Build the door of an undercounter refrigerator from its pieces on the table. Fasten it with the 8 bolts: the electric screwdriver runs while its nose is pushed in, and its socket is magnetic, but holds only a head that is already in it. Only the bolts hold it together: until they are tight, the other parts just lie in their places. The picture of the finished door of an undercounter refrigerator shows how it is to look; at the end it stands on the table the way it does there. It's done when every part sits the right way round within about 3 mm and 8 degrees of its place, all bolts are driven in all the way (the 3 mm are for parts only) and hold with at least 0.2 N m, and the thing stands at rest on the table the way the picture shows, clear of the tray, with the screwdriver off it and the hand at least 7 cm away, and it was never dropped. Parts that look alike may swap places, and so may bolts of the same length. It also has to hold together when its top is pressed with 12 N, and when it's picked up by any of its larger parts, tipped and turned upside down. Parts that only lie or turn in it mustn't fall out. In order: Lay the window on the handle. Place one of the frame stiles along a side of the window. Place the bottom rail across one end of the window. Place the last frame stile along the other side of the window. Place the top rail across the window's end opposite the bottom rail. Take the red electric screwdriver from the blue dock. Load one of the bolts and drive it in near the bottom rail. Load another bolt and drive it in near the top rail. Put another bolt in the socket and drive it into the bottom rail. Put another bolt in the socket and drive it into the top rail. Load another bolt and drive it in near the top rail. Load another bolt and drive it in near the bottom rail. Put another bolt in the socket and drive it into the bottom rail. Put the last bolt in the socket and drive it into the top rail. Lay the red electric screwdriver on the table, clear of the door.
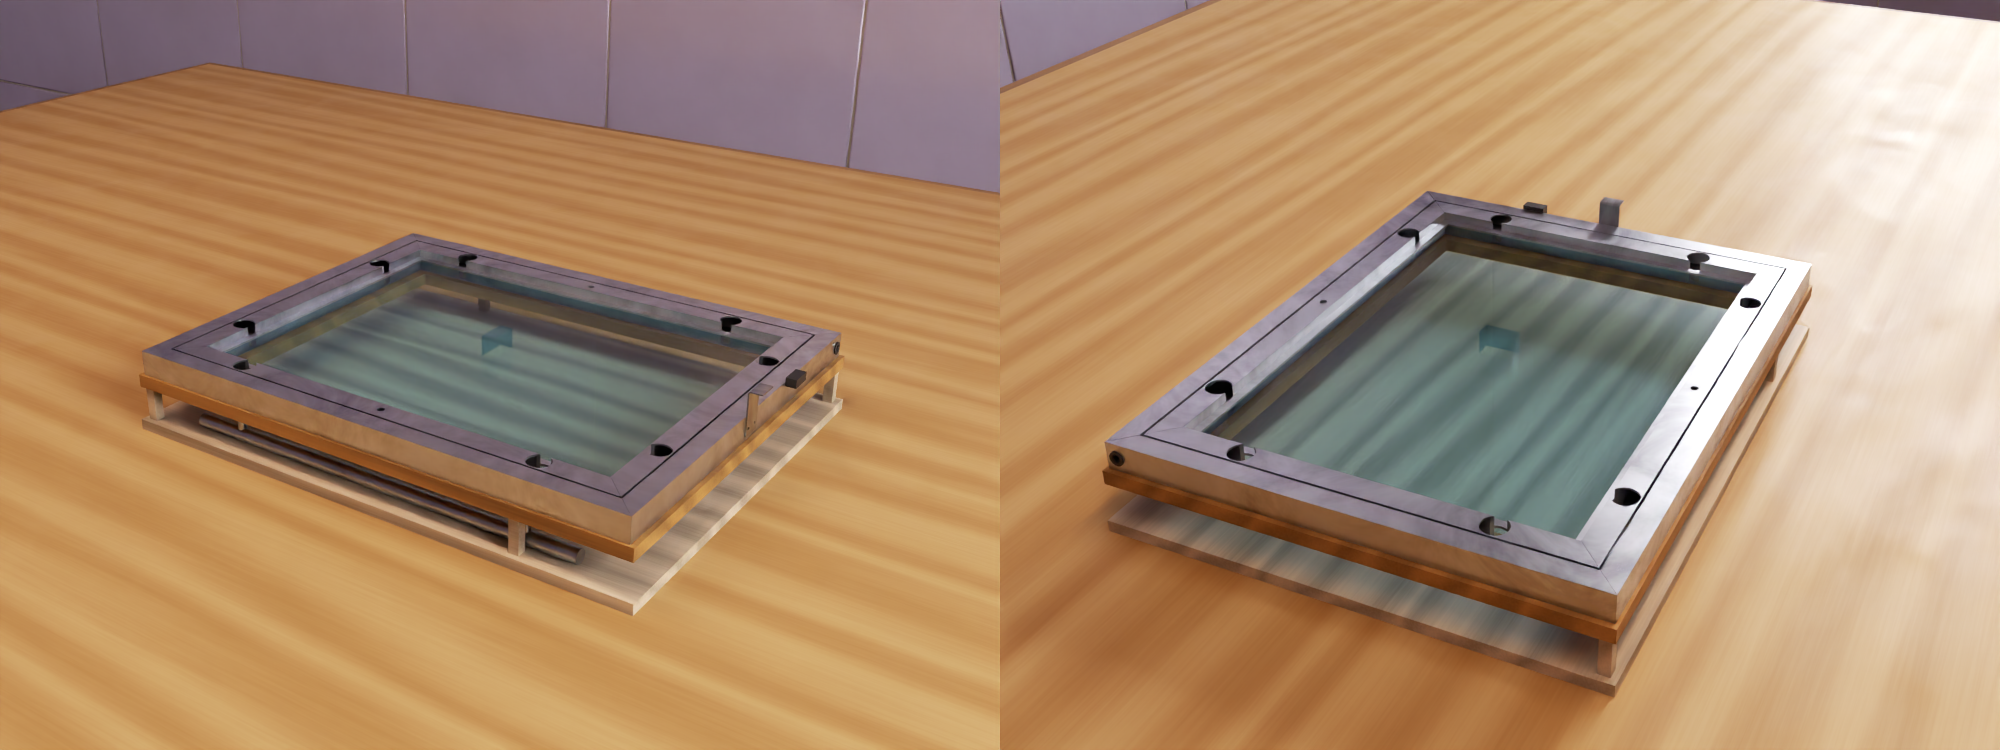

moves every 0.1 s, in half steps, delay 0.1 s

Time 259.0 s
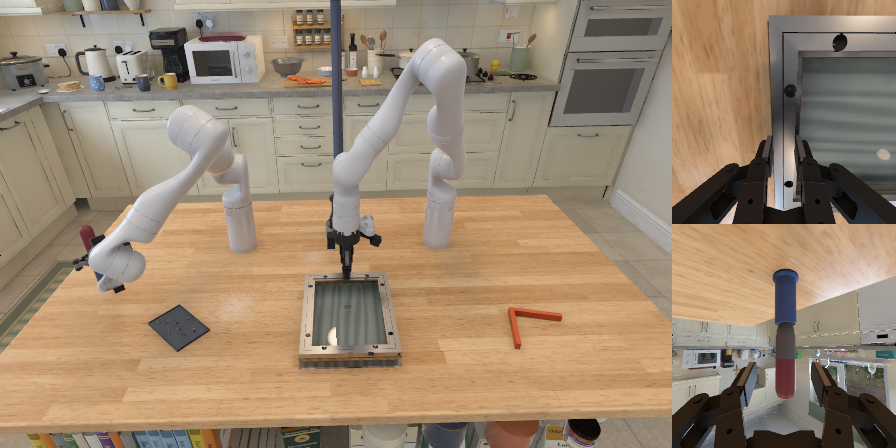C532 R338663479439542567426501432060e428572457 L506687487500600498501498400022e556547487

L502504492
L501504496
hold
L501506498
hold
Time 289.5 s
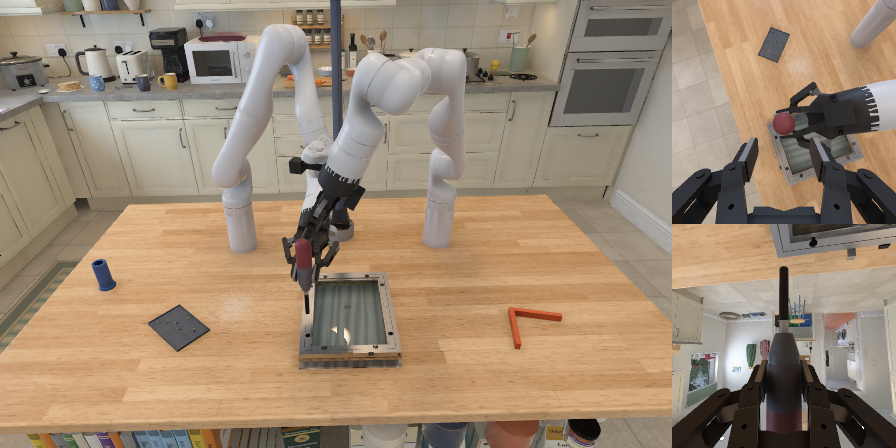C532 R480644430489542410599501488035e468539525 L486613428460590515533499594058e556549485

L479546508
L479546508
L481544507
L484536504
L486526504
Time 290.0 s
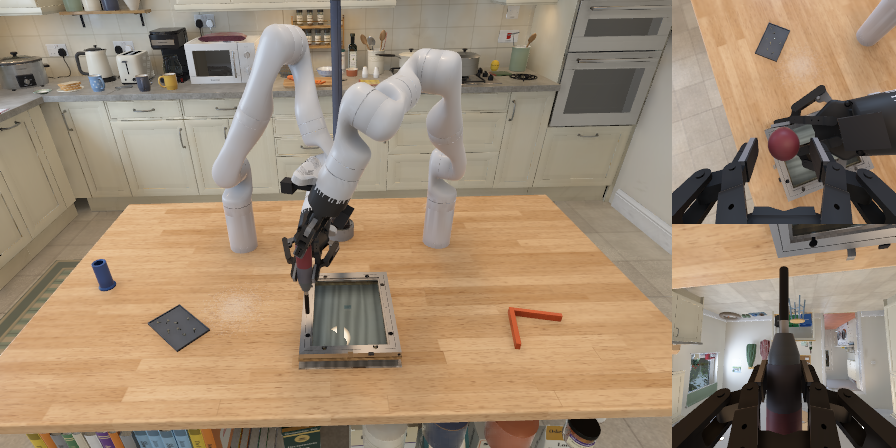C532 R480644430489542410599501488035e468539525 L481625430460590515533499594058e553549485

L491518503
L495510503
L498506499
hold
L500500500
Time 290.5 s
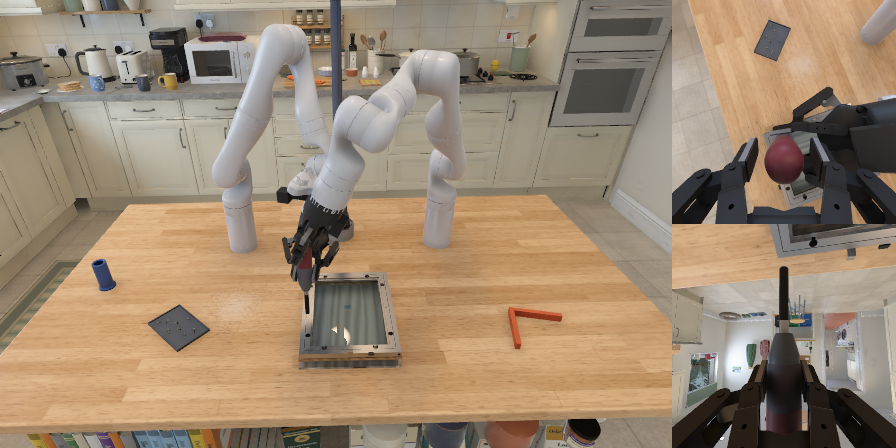C532 R480644430489542410599501488035e468539524 L479628430460590515533499594058e553550485

L500500500500500500460
L500500500500500500460
L500500500500500500460
L499502502500500500462
hold
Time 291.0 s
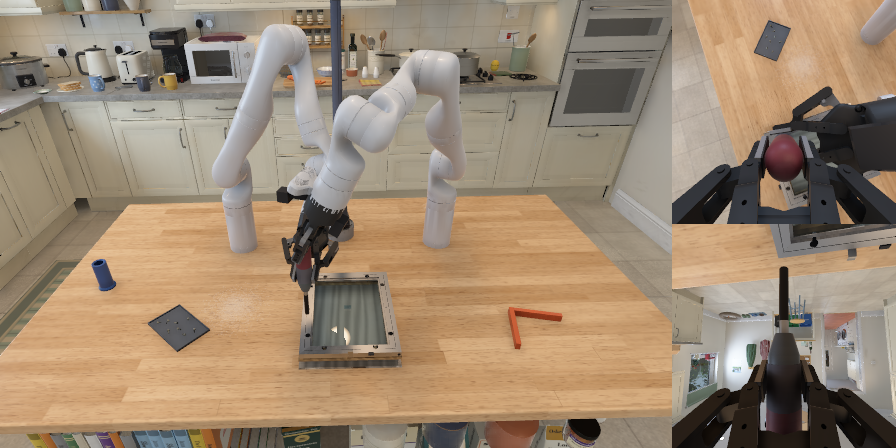C532 R480645430489542410599501488035e468539524 L479628430460590515533499594034e553550485

hold
hold
hold
hold
hold
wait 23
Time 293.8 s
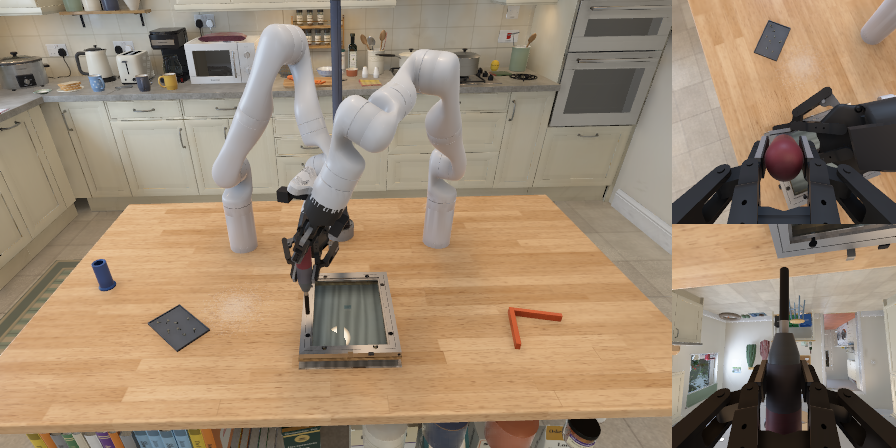C532 R480644430489542410599501488035e468539524 L479628430460590515533499594034e553550486

hold
hold
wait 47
R500498500498500501526
hold
hold
